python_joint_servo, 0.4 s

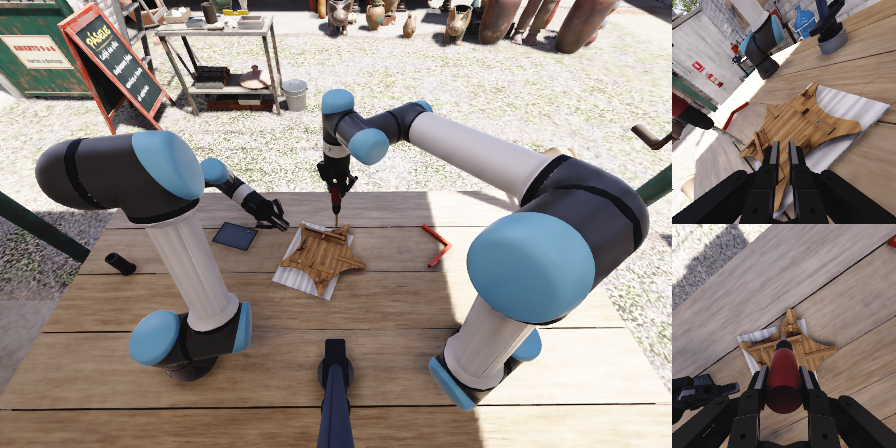R joints 31 13 89 101 89 66, 483 -7 255, -2 1 -100, -57 -82 1, 34. L joints -10 23 111 74 46 -17, 451 185 109, -50 -79 -35, -55 61 -57, 10. Camera -87 -1 855, 59 0 -81, -1 -100 0
right.servo_j([0.540, 0.226, 1.553, 1.764, 1.558, 1.148])
right.gripper.move(0.034)
left.servo_j([-0.178, 0.399, 1.945, 1.286, 0.809, -0.293])
left.gripper.move(0.010)

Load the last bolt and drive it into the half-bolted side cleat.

right.servo_j([0.533, 0.229, 1.567, 1.782, 1.561, 1.142])
right.gripper.move(0.000)
left.servo_j([-0.205, 0.335, 1.988, 1.408, 0.861, -0.505])
